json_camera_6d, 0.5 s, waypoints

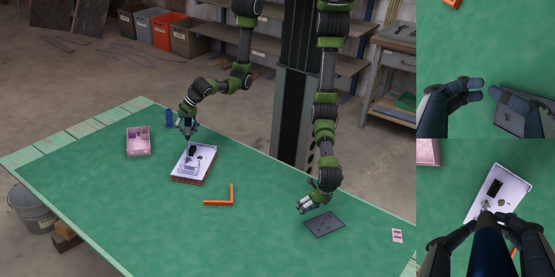R -99 -35 1918, -2 83 56, 95 -15 26, 26, tips 0 -21 144, 12 23 146, -12 21 146. L 387 300 1652, -53 68 51, 75 10 65, 5, tips 0 12 129, 12 -11 131, -12 -11 130. Base. Camera 1231, -1 -84 -55
{"right": {"position": [-0.099, -0.035, 1.918], "rotation": [-0.303, -0.534, 0.789, 0.953, -0.153, 0.262], "gripper": 0.026, "thumb": [0.000, -0.021, 0.144], "index": [0.012, 0.023, 0.146], "middle": [-0.012, 0.021, 0.146]}, "left": {"position": [0.387, 0.300, 1.652], "rotation": [-0.389, -0.730, 0.562, 0.752, 0.100, 0.651], "gripper": 0.005, "thumb": [0.000, 0.012, 0.129], "index": [0.012, -0.011, 0.131], "middle": [-0.012, -0.011, 0.130]}, "base": [0.000, 0.000, 0.000]}

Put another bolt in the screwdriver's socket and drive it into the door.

{"right": {"position": [-0.099, -0.036, 1.917], "rotation": [-0.303, -0.535, 0.789, 0.953, -0.154, 0.262], "gripper": 0.011, "thumb": [0.000, -0.001, 0.135], "index": [0.012, 0.006, 0.140], "middle": [-0.012, 0.008, 0.143]}, "left": {"position": [0.448, 0.319, 1.654], "rotation": [0.105, -0.566, 0.818, 0.964, 0.258, 0.055], "gripper": 0.006, "thumb": [0.000, 0.012, 0.130], "index": [0.012, -0.011, 0.131], "middle": [-0.012, -0.011, 0.130]}, "base": [0.000, 0.000, 0.000]}
